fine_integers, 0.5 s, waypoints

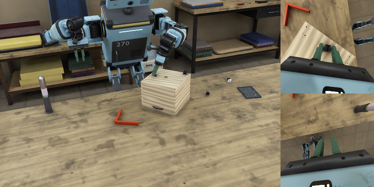R 452 -387 1042, 0 0 -100, 1 -100 0, 24. L 616 15 956, -16 -35 -92, -91 42 0, 29. Base. Camera 2041 -462 1622, -85 23 -47, 28 96 -5
45178,-38697,104215,-31413,-228,48,2389,61600,1543,95631,15028,-23549,3080,2903,0,0,0

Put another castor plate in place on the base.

45183,-38704,104205,-31413,-229,46,2389,61553,1455,95432,15023,-23546,3079,185,22,24,0
